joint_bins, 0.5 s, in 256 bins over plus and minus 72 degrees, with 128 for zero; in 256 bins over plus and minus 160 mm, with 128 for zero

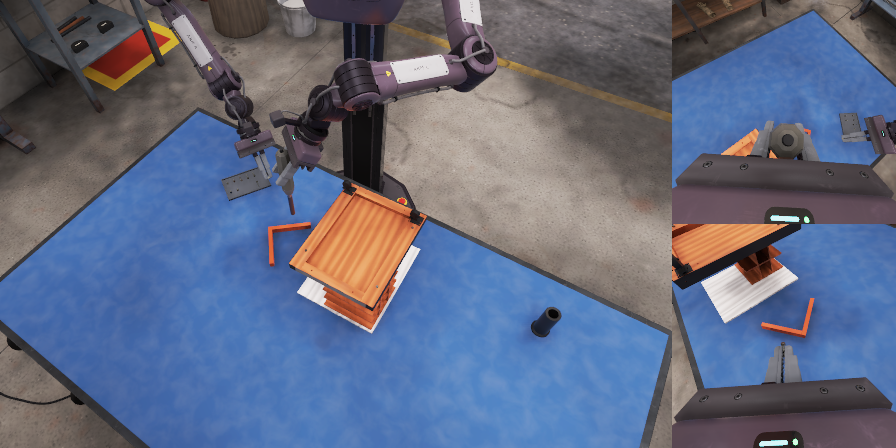R joints 50 65 -117 104 15 -11 -118, 400 -198 151, 52 46 -72, 64 -77 -2, 2. L joints 65 20 -60 81 -67 -21 72, 594 -59 408, 30 -51 -81, -87 -50 -1, 29. Torso joints 938. Base. Camera 1208 247 1186, -54 -16 -83, -23 97 -4

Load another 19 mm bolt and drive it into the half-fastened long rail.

104 90 140 77 187 164 135 11 120 125 124 141 132 116 138 0 128 128 128 128
